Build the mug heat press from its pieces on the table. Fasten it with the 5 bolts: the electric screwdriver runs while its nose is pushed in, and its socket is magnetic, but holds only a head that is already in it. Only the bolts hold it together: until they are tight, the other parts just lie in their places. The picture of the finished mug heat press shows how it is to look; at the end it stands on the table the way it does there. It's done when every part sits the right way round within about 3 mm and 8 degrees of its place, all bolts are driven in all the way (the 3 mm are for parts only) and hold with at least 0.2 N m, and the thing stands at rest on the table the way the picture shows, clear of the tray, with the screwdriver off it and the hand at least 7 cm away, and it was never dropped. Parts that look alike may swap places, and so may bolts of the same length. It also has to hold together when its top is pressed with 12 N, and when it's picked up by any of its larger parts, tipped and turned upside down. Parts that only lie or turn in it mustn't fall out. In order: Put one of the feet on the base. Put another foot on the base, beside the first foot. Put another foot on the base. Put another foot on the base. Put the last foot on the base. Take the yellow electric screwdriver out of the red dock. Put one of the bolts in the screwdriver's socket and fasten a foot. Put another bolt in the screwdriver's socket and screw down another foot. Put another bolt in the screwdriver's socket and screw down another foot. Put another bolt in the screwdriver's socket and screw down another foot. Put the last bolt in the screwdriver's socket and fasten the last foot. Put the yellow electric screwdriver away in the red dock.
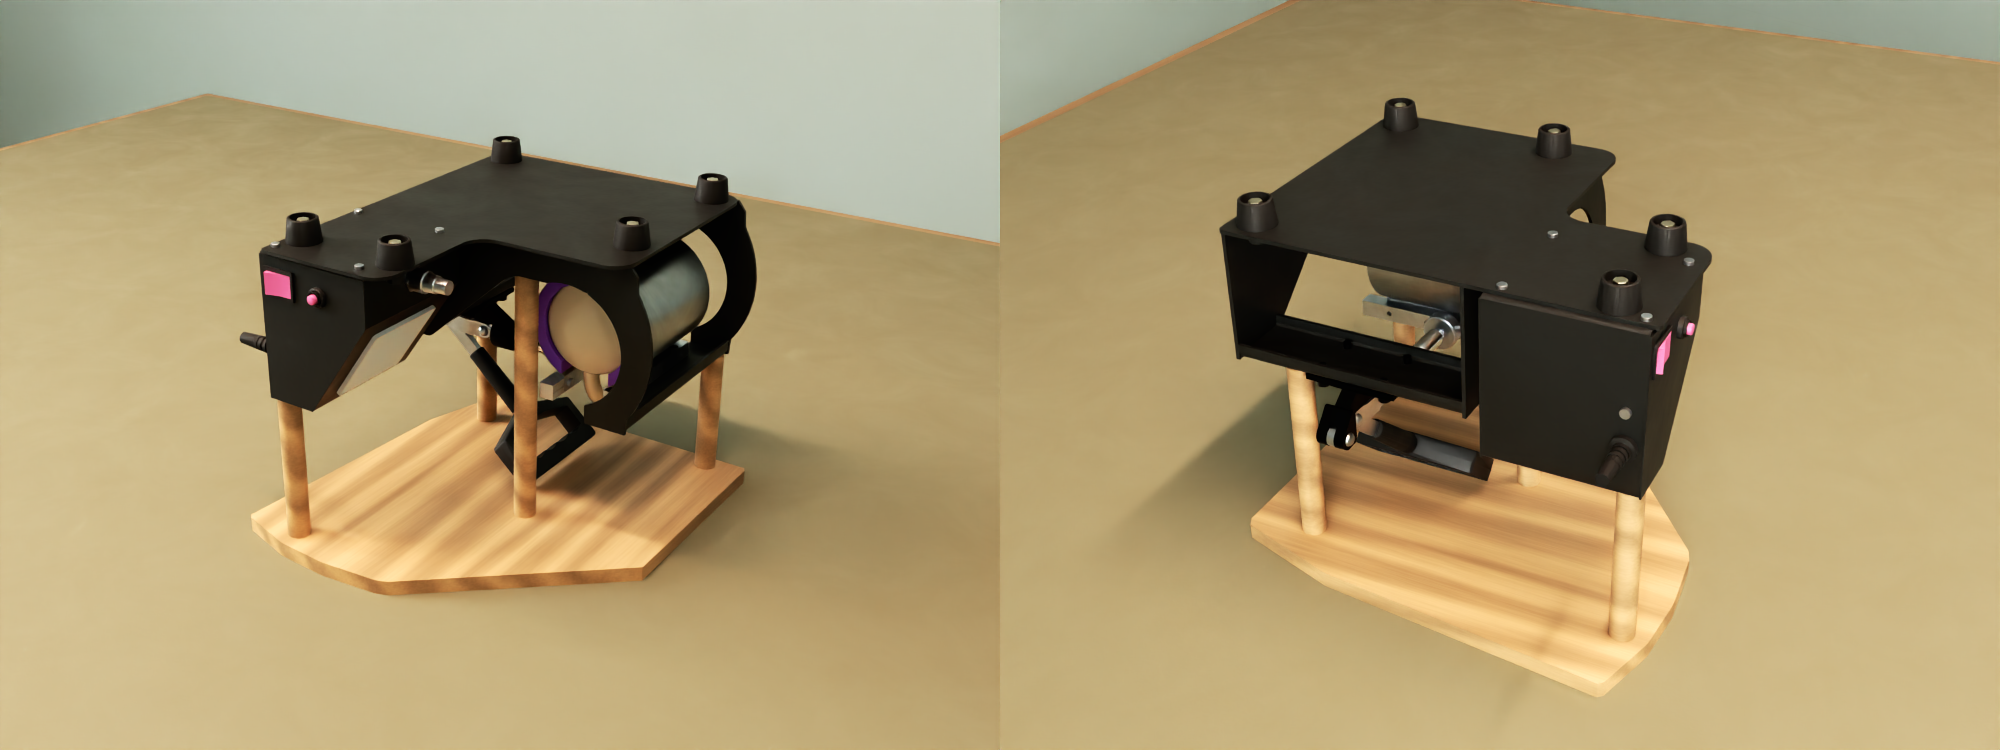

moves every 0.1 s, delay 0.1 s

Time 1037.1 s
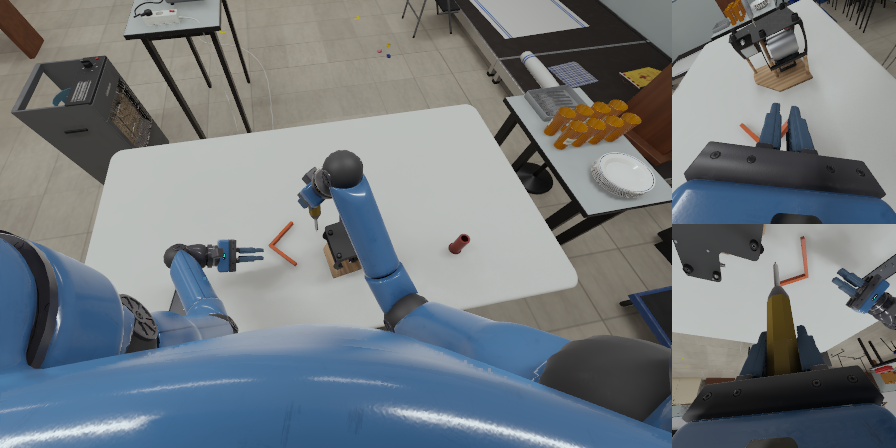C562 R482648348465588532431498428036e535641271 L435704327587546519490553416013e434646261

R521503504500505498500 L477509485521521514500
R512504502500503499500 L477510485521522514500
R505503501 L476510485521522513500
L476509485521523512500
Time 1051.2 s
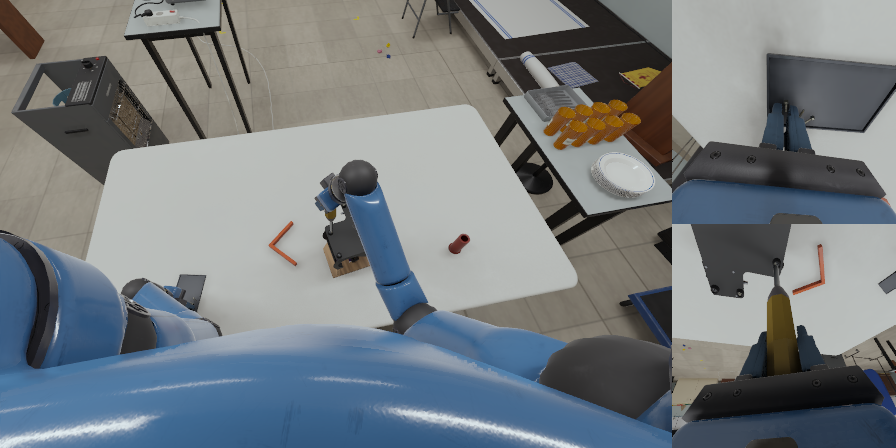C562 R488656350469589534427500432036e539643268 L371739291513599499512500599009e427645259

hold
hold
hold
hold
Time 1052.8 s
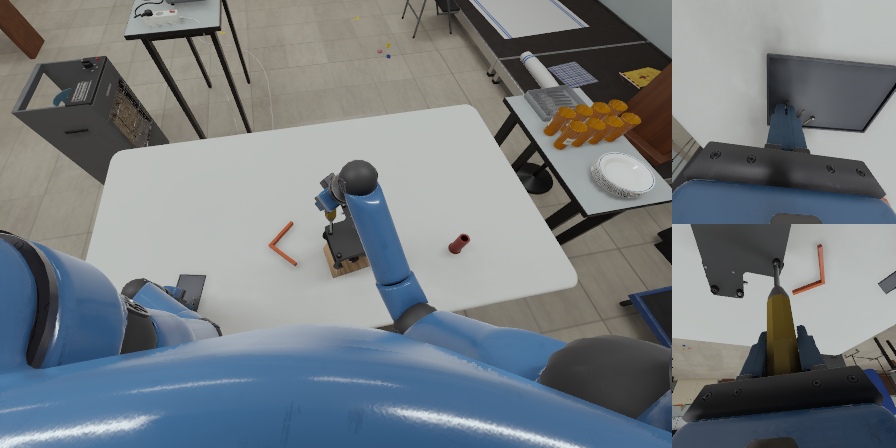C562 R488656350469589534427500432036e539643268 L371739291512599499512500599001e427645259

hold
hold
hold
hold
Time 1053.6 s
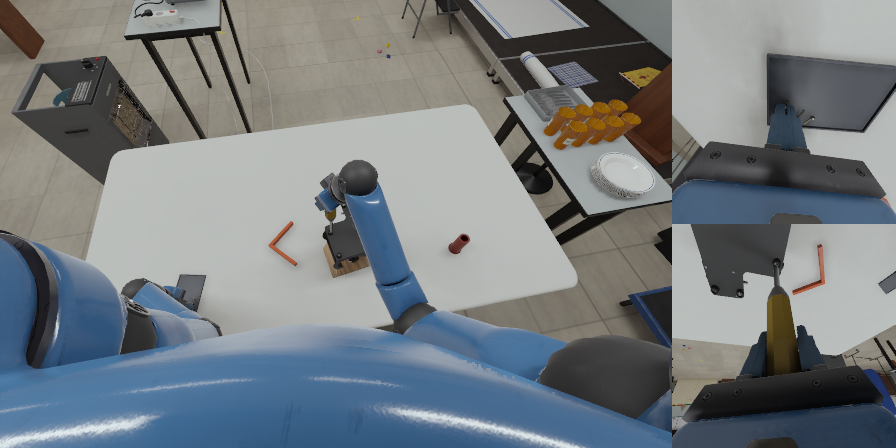C562 R488656350469589534427500432036e539643268 L371739291512599499512500599001e427645259

hold
hold
hold
hold
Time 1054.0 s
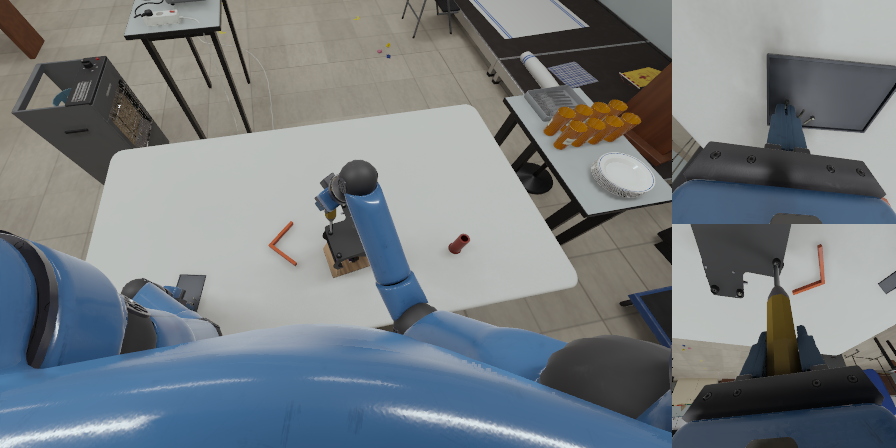C562 R488656350469589534427500432036e539643268 L371739291512599499512500599001e427645259

hold
hold
hold
hold
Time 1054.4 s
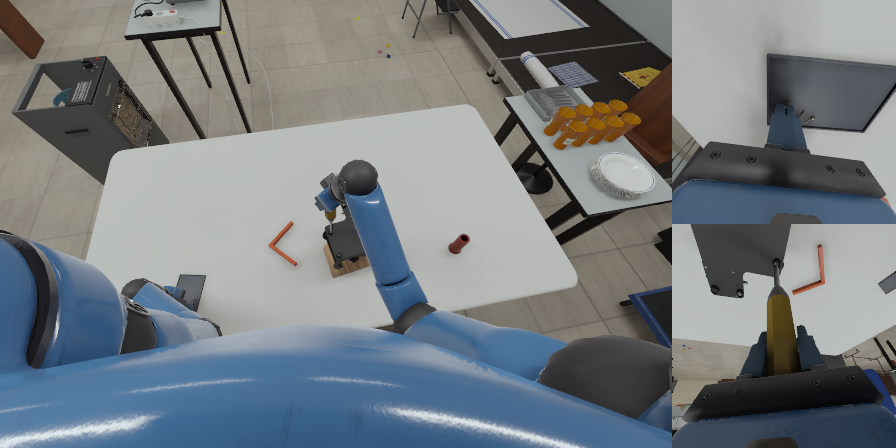C562 R488656350469589534427500432036e539643268 L371739291512599499512500599001e427645259

hold
hold
hold
hold
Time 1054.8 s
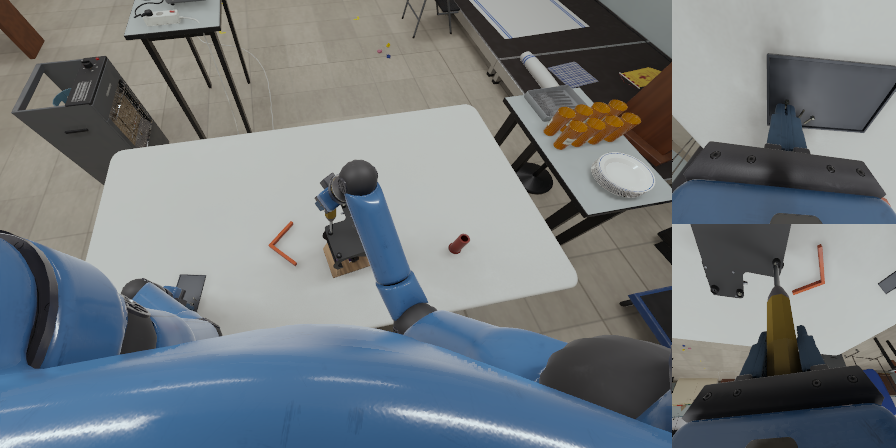C562 R488656350469589534427500432036e539643268 L371739291512599499512500599001e427645259

hold
hold
L500500501
R499502500 L500497501
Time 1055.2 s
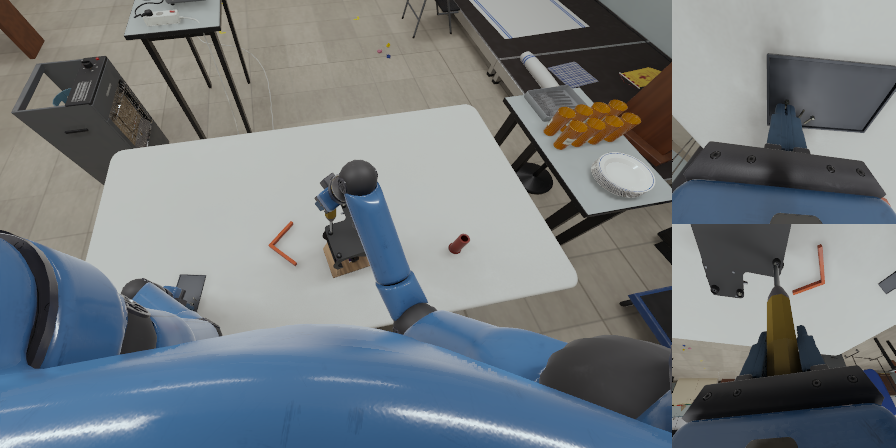C562 R488656350469589534427500432036e539643268 L371739291512599499512500599001e427645259

R498500501 L500493500
R498498501 L501489500499498499500
R498497501 L503485502498495498500
R498497500 L509484504496490496500
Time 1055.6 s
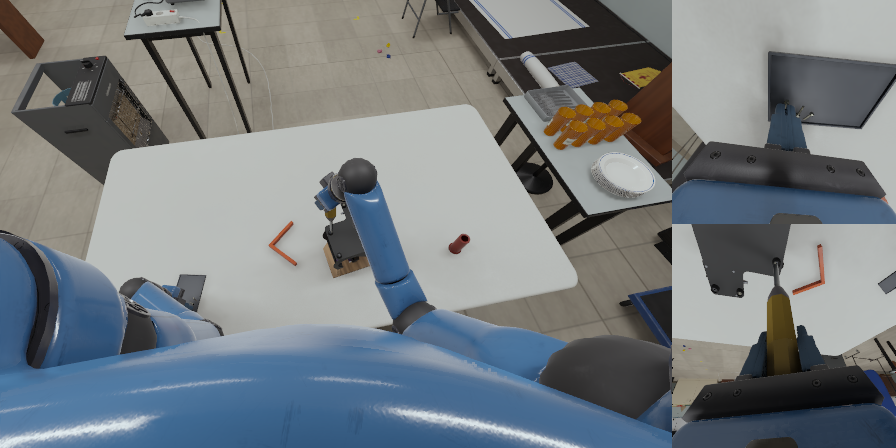C562 R488655350469589533427500432036e538642269 L371735291513599498510501600001e429646258

L515485506495485495500
R500499500 L521487509492479493500
R500500500 L526489511490474491500
R500501500 L529490513488472490500
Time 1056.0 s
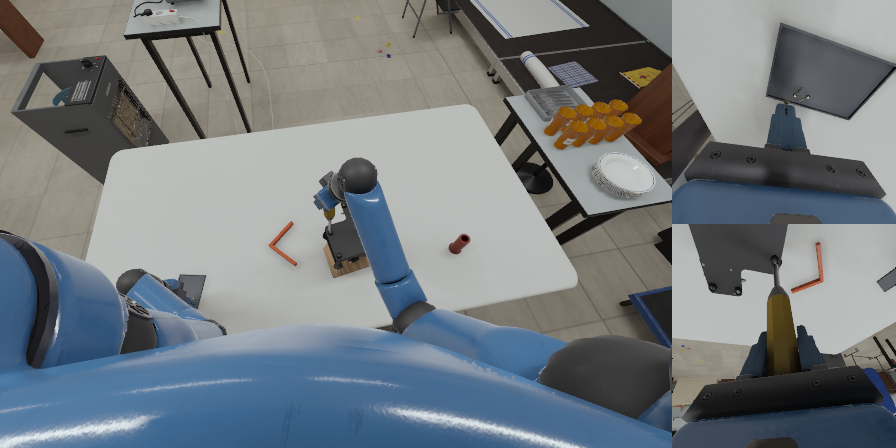C562 R488655350468589533427499432036e538642268 L379729294523597493483511598001e430646259

R501503500 L530492513487471490500
R501505499 L530492514486470491500
R501505499 L529492514486469491500
R500505500 L529492514485470491500
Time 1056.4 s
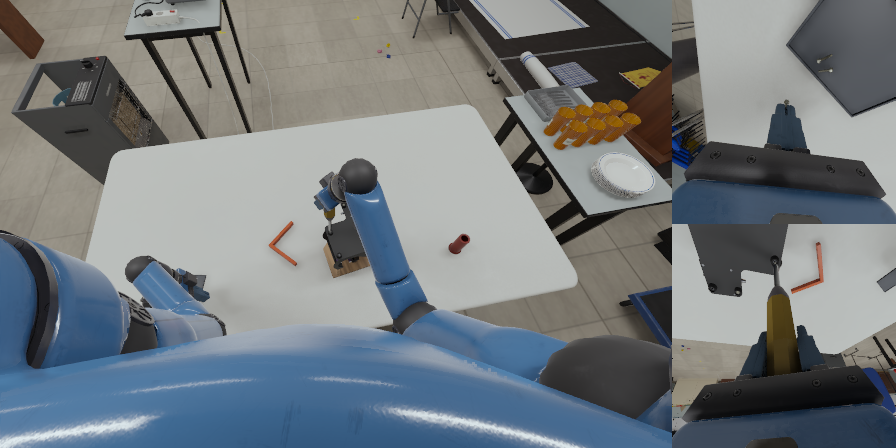C562 R488655350468588534427499432036e539643268 L392725300540591489446533577001e428645262

R501505500 L529492514484471490500
R501505500 L528491515483471490500
L528490515483471491500
L528489515483472491500
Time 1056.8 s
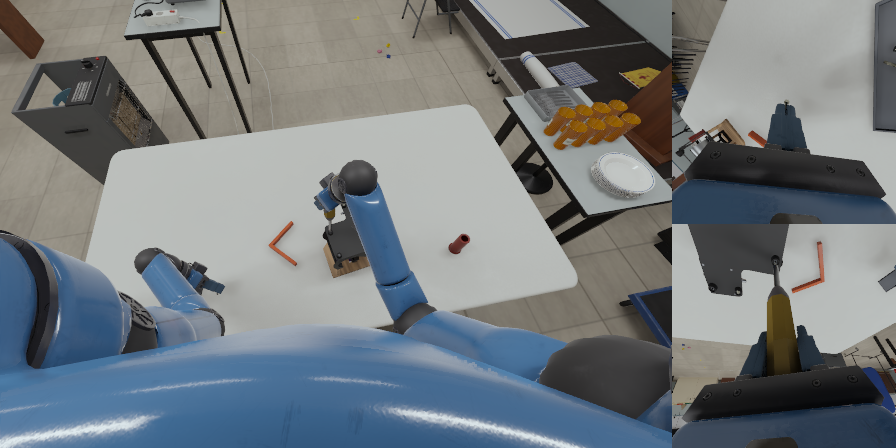C562 R488656350468588534427500432036e539642268 L404722307557581491426556537001e428645265

L528489515482472490500
L527488516481472489500
L527489516481473489500
L526490515481474489500
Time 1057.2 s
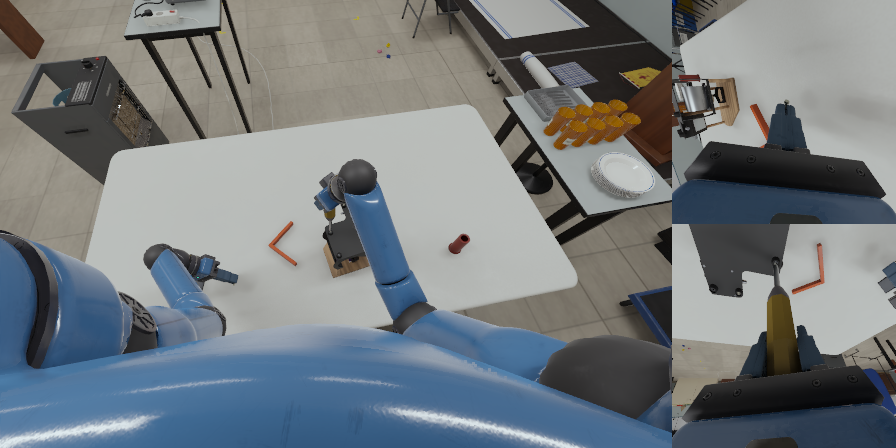C562 R488656350468588534427500432036e539642268 L417717314572570497430571488001e428645265

L526490515481474489500
L526490516481475489500
L526490516481476488500
L526490516481477487500
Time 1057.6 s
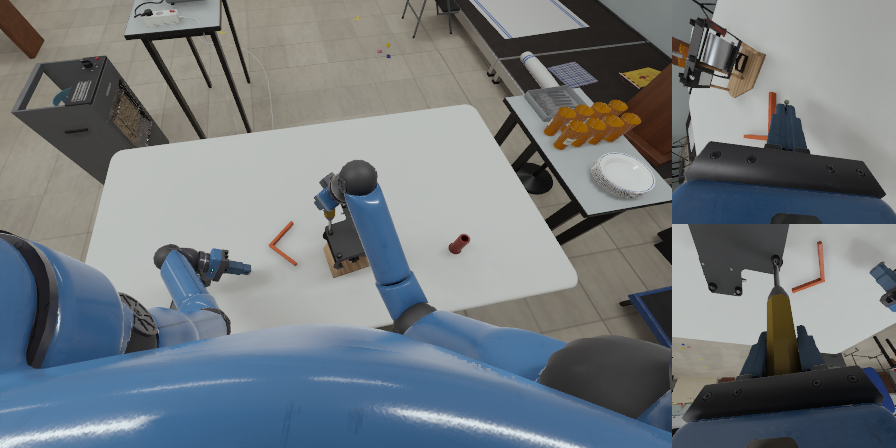C562 R488656350468588535427500432036e539643268 L428712321581558509456571444001e432646264

L525491516480477487500
L524492516480478487500
L523492517480478486500
L522491517480478485500
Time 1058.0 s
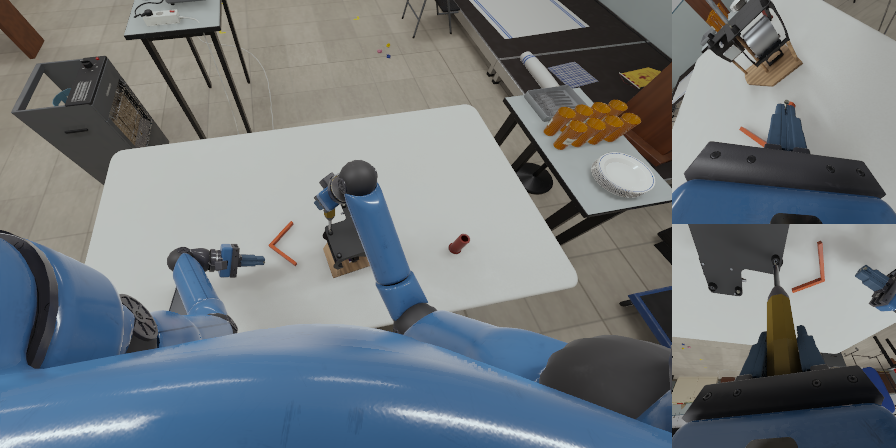C562 R488656350468588535427500432036e539643268 L439708328586545522493555416001e436646261

L522490517480479485500
L521490517480480485500
L520492516481481485500
L517494513484484486500
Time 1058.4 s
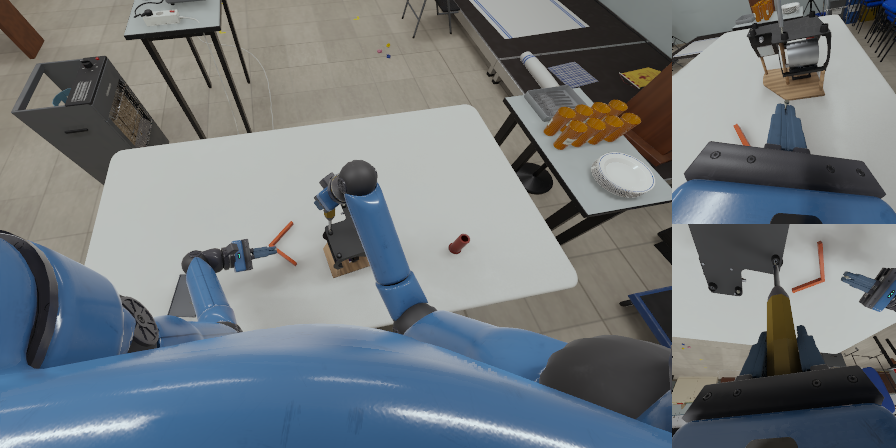C562 R488656350468588535427500432036e539643268 L449704335586534538531524408001e440647256

L513495510487487489500
L508496507490491492500
L505497504494494495500
L502499502
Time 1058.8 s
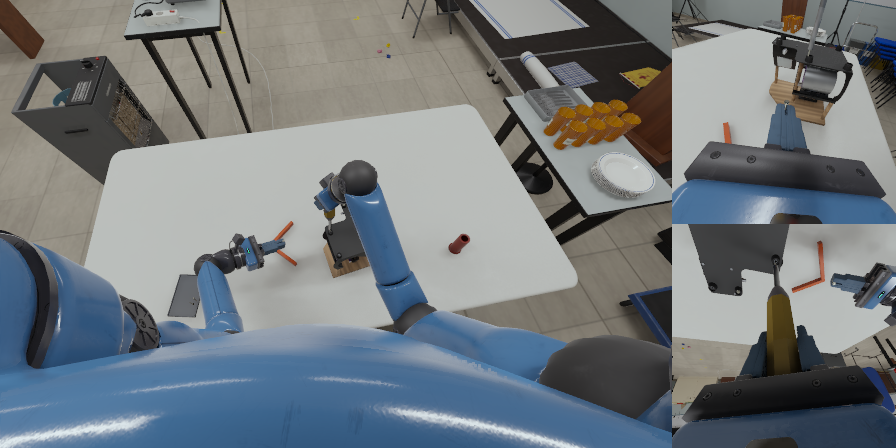C562 R488656350468588535427500432036e539643268 L454702339584528547548502412001e443648253

hold
hold
hold
hold
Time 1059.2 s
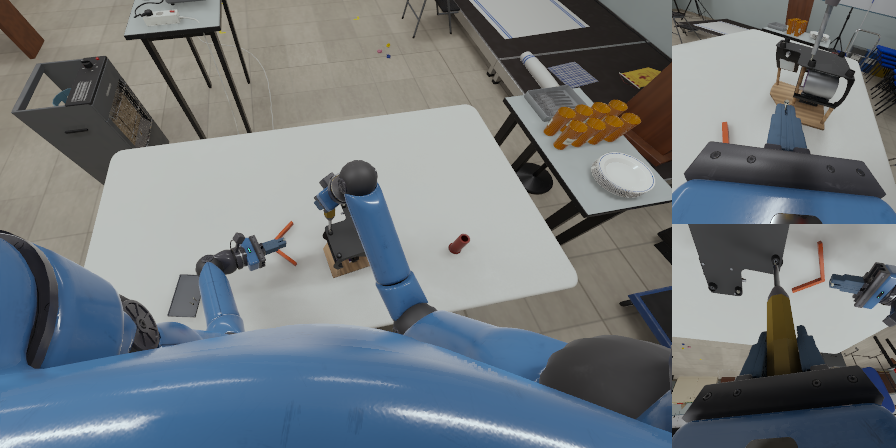C562 R488656350468588535427500432036e539643268 L454702340583528548550501413001e443648253

hold
R500502499
R501499498
R501496498
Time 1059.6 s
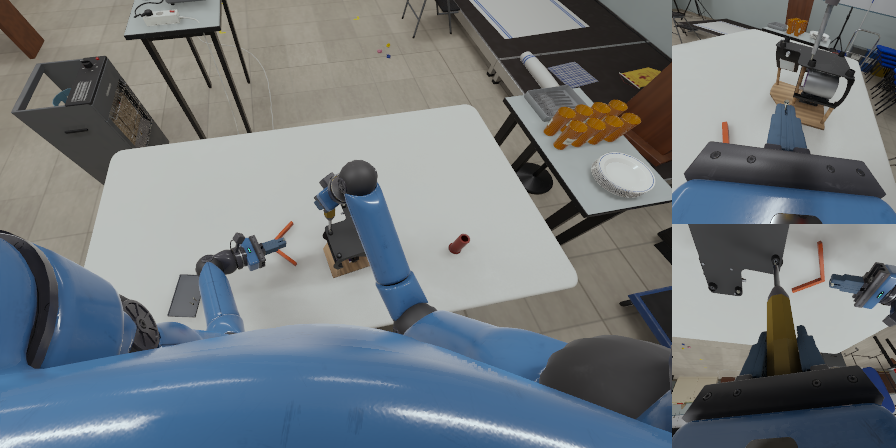C562 R488655350468588535427500432036e539642268 L454702340583528548550501413001e443648253

R501495499
R500492500
R500489499
R500490499
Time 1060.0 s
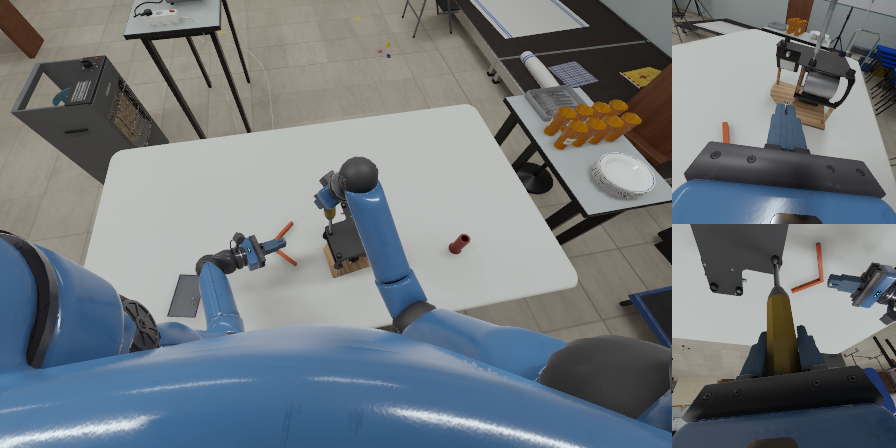C562 R488653350468589533427499432036e538642269 L454702339583528548550501413001e443647252

R500493499
R501496499
hold
hold
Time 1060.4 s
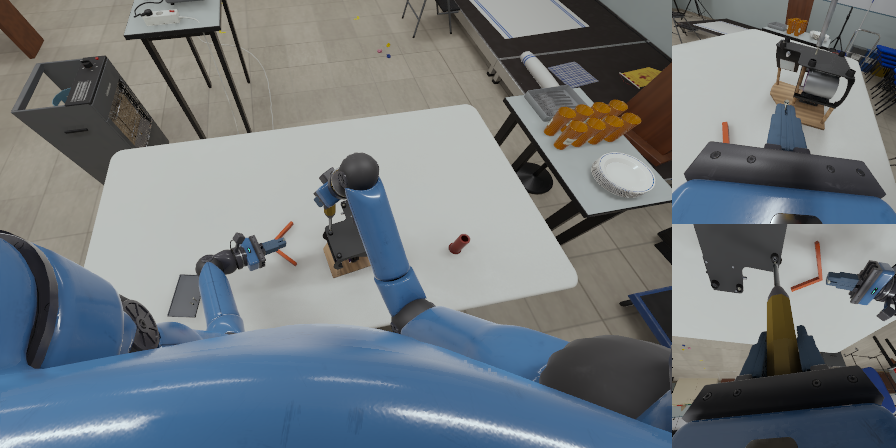C562 R488651350468589534427499432036e538642270 L454702339583528548550501413001e443647252

hold
hold
hold
hold
hold
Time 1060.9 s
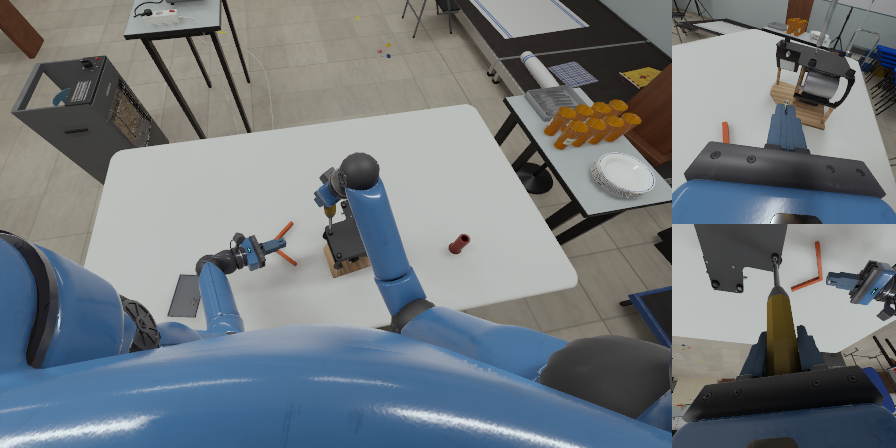C562 R488651350468589534427499432036e538642270 L454702339583528548550501413001e443647252

hold
hold
hold
hold
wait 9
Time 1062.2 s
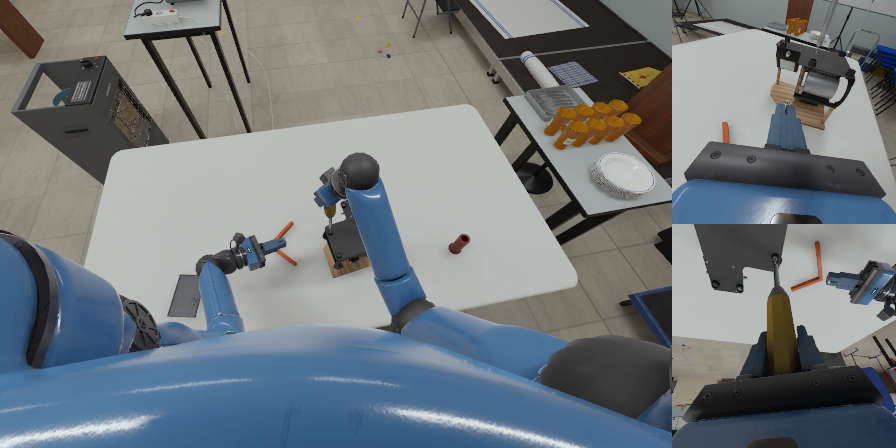C562 R488651350468589534427499432036e538642270 L454702339583528548550501413001e443648252

hold
hold
hold
hold
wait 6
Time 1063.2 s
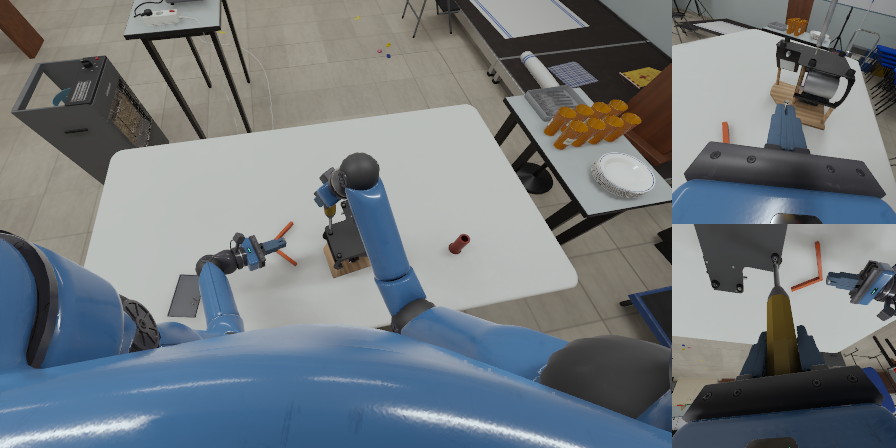C562 R488651350468589534427499432036e538642270 L454702339583528548550501413001e443648252

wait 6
R500500500
R500502500
R500504499
R500504499
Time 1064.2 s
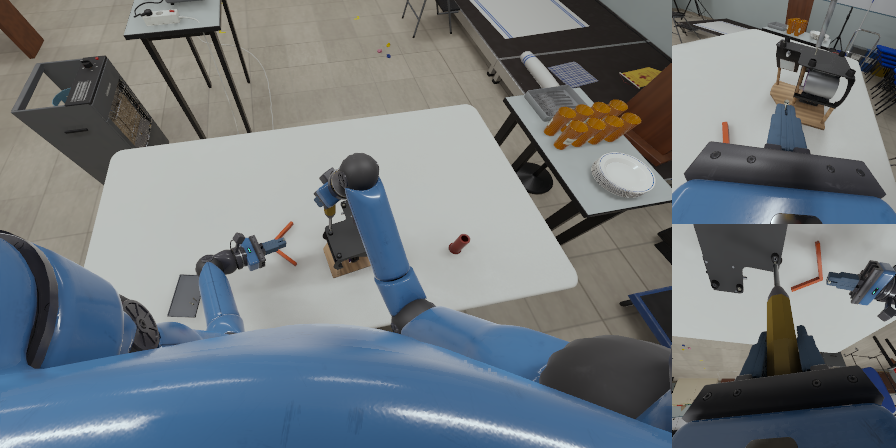C562 R488652350468589534427499432036e538642269 L454702339583528548550501413001e443647252

R500504499
R500504499
R500503499
R501502499
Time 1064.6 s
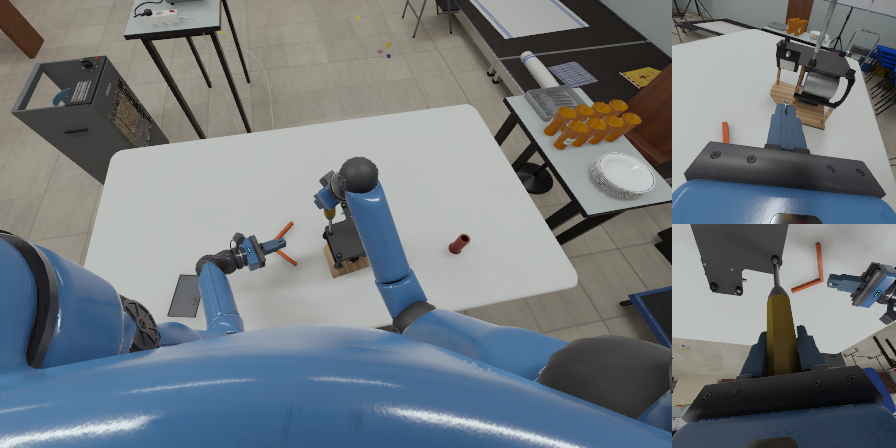C562 R488654350468589534427499432036e538642268 L454702339583528548550501413001e443647252

R500502500
R500502500
R500501499
R501501499
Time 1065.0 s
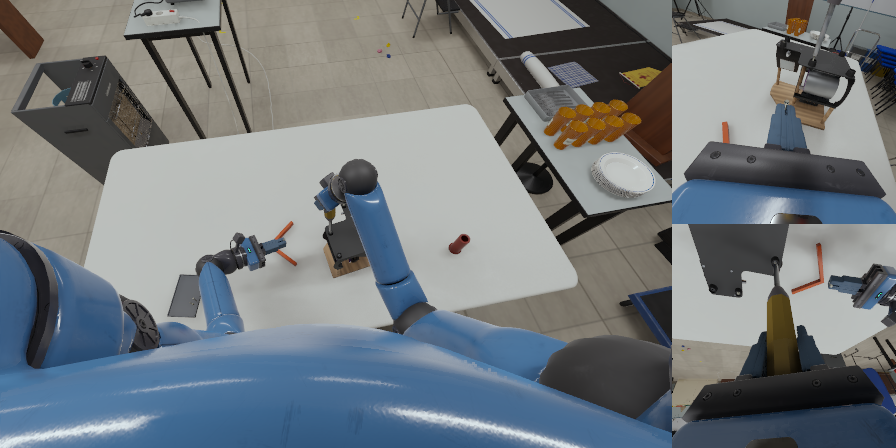C562 R488656350468589533427499432036e539643268 L454702339583528548550501413001e443647252

R500501499
R500501500
R500500500
hold
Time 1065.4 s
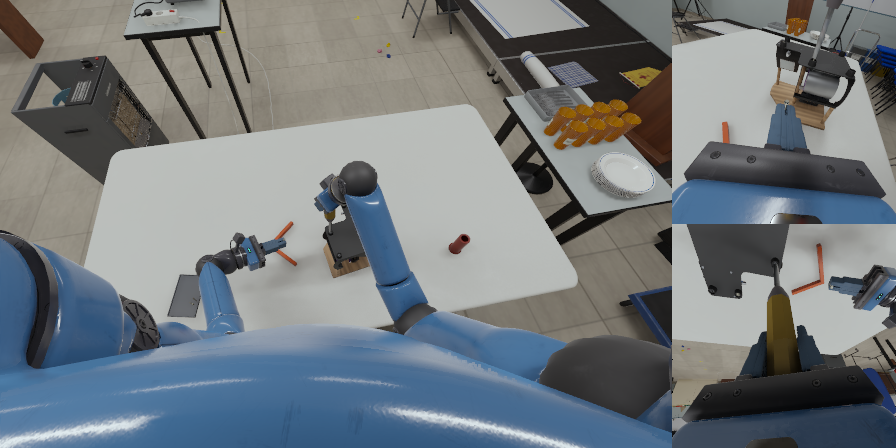C562 R488657350468589533427499432036e539643267 L454702339583528548550501413001e443648252

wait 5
R500500499
R500502499
R500503500
R500504500
